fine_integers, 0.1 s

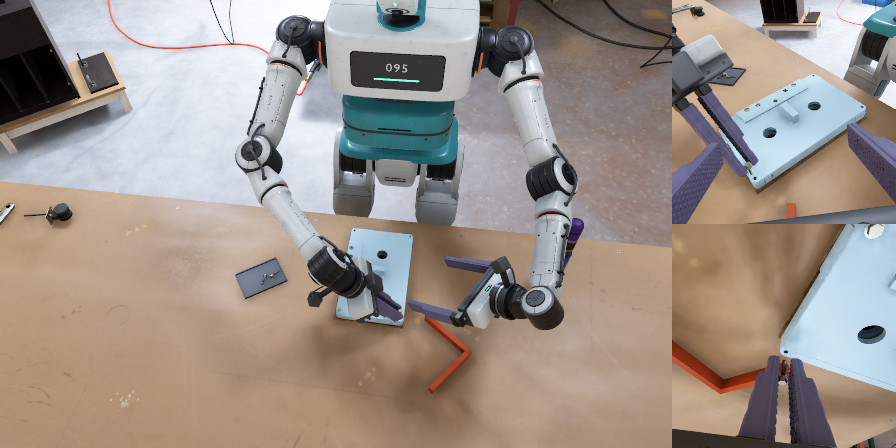R 539 46 68, -13 53 -84, -97 -25 0, 11. L 506 122 155, -43 -73 -53, -86 51 0, 128. Base. Camera 1151 72 1210, -59 -14 -80, -16 99 -5
53944,4617,6795,-21488,16585,6354,1063,50645,12243,15466,10851,-19039,6081,12786,0,0,0

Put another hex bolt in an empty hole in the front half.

53945,4599,6624,-21519,16613,6316,0,50656,12249,15459,10848,-19033,6081,12786,0,-2,-2
